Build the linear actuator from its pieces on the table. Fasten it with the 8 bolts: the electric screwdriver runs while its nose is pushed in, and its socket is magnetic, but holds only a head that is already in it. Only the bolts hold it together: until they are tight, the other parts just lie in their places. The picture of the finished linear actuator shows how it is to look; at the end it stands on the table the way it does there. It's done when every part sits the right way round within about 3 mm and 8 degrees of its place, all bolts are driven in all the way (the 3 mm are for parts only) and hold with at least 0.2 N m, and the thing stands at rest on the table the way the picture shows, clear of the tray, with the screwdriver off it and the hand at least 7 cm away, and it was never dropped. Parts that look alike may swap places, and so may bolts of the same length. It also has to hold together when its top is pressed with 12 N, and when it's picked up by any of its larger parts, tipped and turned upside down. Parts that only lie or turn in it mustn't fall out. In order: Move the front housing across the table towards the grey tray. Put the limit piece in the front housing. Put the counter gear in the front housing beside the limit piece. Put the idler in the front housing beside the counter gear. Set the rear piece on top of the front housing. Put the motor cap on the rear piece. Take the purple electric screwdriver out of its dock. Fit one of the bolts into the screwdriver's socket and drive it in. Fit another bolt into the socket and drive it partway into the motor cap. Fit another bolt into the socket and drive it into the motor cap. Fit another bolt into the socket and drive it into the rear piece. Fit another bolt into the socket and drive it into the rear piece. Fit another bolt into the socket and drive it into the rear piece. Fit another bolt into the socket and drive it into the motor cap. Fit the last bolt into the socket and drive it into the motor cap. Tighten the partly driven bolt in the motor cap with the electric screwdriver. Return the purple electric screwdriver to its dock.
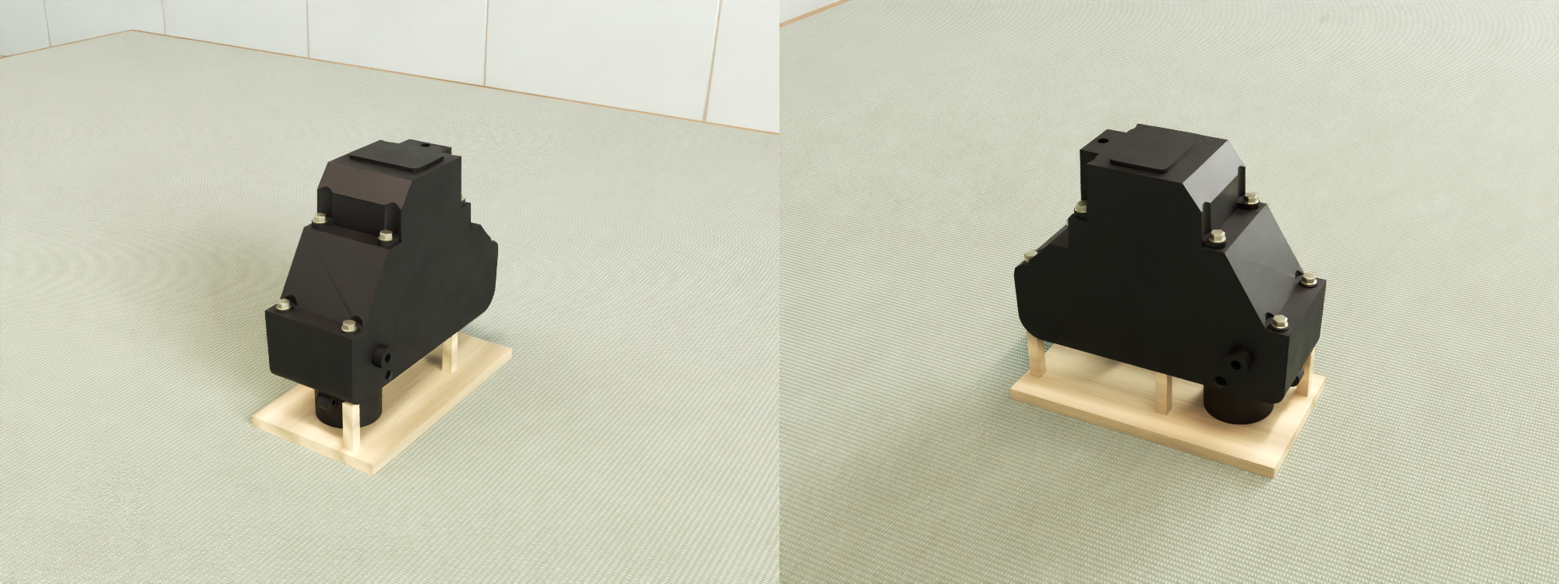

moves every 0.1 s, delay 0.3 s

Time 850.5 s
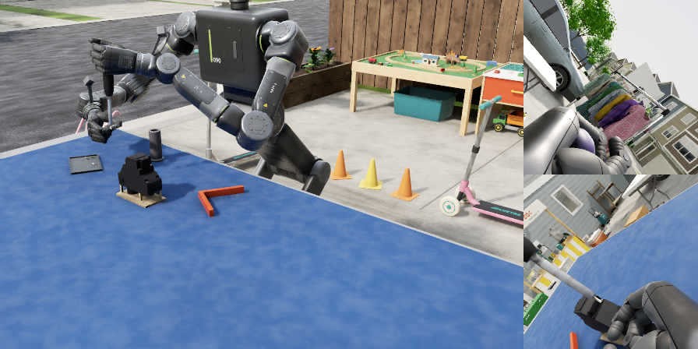C521 R389623659590517460458512410000t518537607i519557608m506543574r490540566l479540559e376617776 L376561652415484551549513586000t536437603i520464569m506465569r491469565l478468560e492617634

R522501495509509515500 L509511468498492497500r498490490
R521501494509510515500 L508513473499493498500
R520502492509510514500 L507515479499494498500m500490492
R520502492509511515500 L505516487e509506503
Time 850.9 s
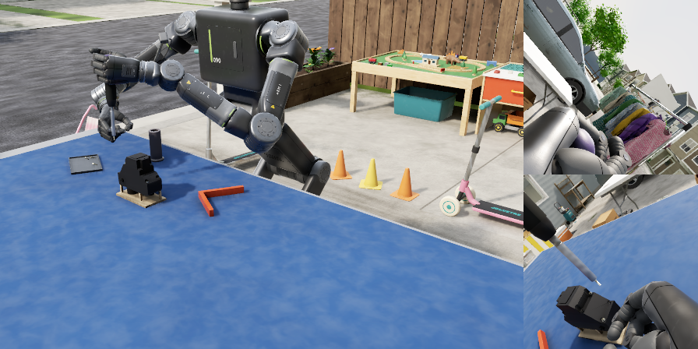C521 R396625656579540454445514418000t518537607i519557608m506543574r490540566l479540559e368607777 L379565638410487541540513591000t536437603i520464569m505465569r491469565l478468560e498618633

R520502492510510515500 L503516492500498499500i501490487
R521501492510510515500 L502516496
R521501492509510515500 L501515500e505507506
R522502492509510515500 L501514501
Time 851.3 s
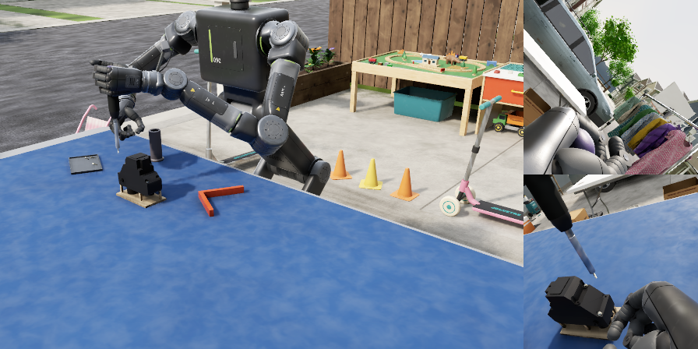C521 R404626654563560451432511427000t518537607i519557608m506543574r490540566l479540559e371611770 L381572629407490534533514593000t536437603i520464569m505465569r491469564l478468560e502620634

R522502493509509514500 L501514502r499490491
R519501494508508512500 L501511501
R514501496506505509500e510500470 L500508501
R508500497504503505500 L500504501
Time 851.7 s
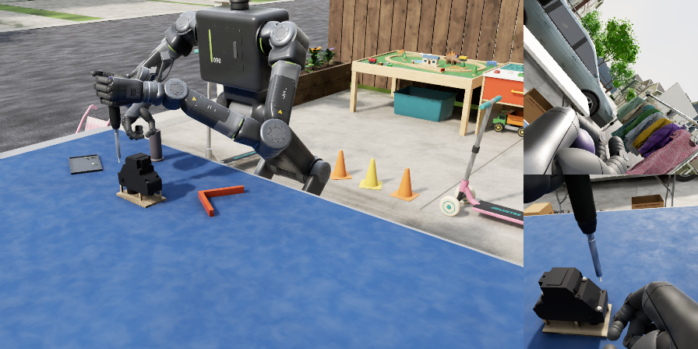C521 R411628650543577452421505439000t518537607i519557608m506543574r490540566l479540559e376617755 L382579627406489533532513594000t536437603i520464569m505465569r491469564l478468560e504623637

hold
R501500501
Lr500490490
L501498501m501490492
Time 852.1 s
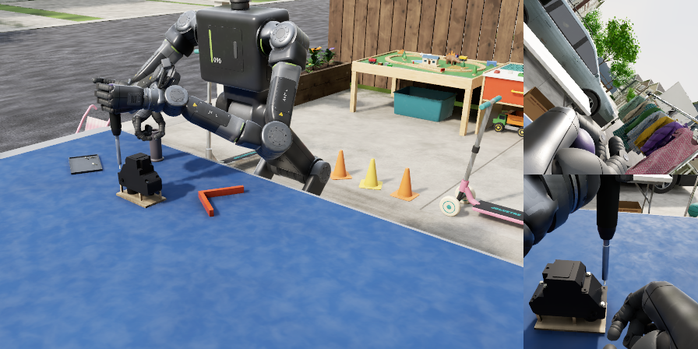C521 R416629648529585456416500445000t518537607i519557608m506543574r490540566l479540559e380618743 L382583627406489533532513594000t536437603i520464569m505465569r491469565l478468560e505625639

hold
hold
Lm500490492
hold
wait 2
